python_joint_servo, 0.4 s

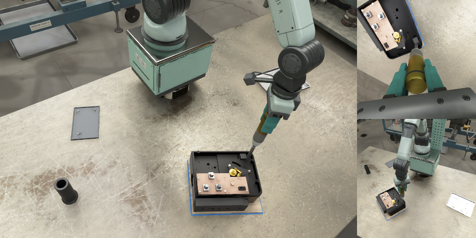R joints -12 30 -7 108 1 40 -40, 469 7 242, 5 -5 -100, -70 71 -7, 33. Camera 662 -489 829, -46 40 -80, 57 82 8
arm.servo_j([-0.202, 0.524, -0.128, 1.881, 0.021, 0.695, -0.703])
arm.gripper.move(0.033)

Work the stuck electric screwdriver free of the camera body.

arm.servo_j([-0.216, 0.543, -0.135, 1.874, 0.008, 0.697, -0.688])
arm.gripper.move(0.000)
